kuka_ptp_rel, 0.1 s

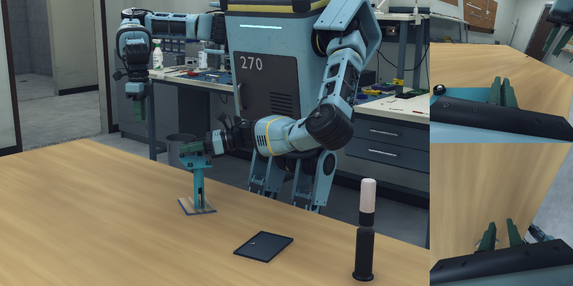R joints 109 62 -113 122 87 -76 -61, 366 -289 231, 0 0 -100, -86 -50 0, 24. L joints 59 25 -105 114 -41 -53 -84, 367 -76 166, 69 -69 -20, -70 -71 1, 6. Torso joints 512. Base. Camera 1469 1200 650, -67 -69 -27, -72 70 -1

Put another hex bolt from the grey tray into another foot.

L: PTP_REL {A1 0.03, A2 0.20, A3 0.01, A4 0.07, A5 -0.06, A6 0.12, A7 0.08}
L: GRIP(0.2)
